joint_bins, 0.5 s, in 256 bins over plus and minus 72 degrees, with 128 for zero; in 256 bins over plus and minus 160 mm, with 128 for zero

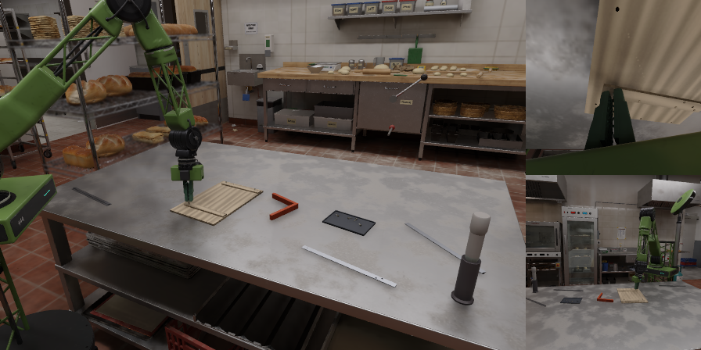R joints -13 45 126 -34 18 151, 673 102 19, -4 -19 -98, 97 -24 0, 5. Torso joints 622. Base. Camera 747 -1105 601, 16 91 -38, 98 -18 -3

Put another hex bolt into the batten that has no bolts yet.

124 130 125 118 141 142 1 128 128 128 128
